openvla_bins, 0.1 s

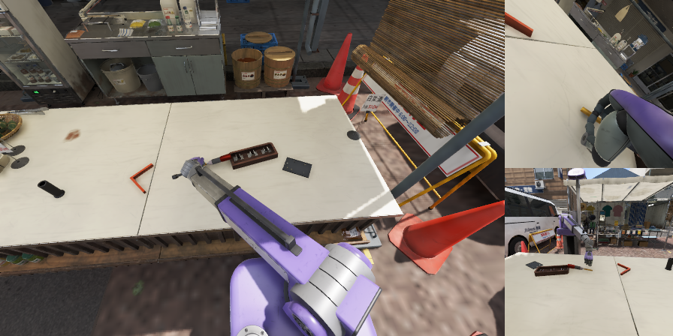R -296 18 1064, 6 51 86, -25 -83 50, 0, tips 18 43 103, 20 54 103, 7 33 75, -8 30 67, -17 31 60. Base. Head -5 54. Camera 1653, 0 -59 -81

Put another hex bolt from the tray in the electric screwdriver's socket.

124 125 130 128 130 130 1 128 128 128 128 128 128 128 128 128 128 128 128 128 128 128 128 128 128 128 128
